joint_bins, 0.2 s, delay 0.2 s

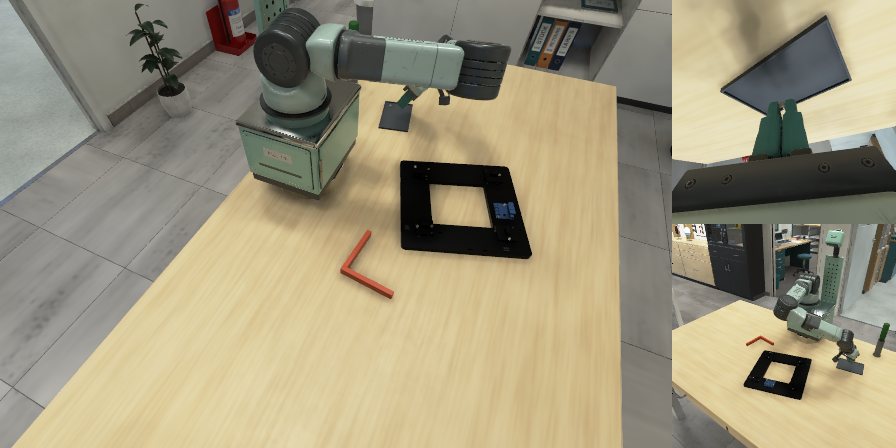R joints -7 88 68 108 -67 51 -65, 156 362 61, -48 13 -87, -25 -97 -1, 6. Camera 394 -654 743, -26 55 -79, 91 42 -1

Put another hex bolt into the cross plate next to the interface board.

139 108 122 142 115 126 154 16
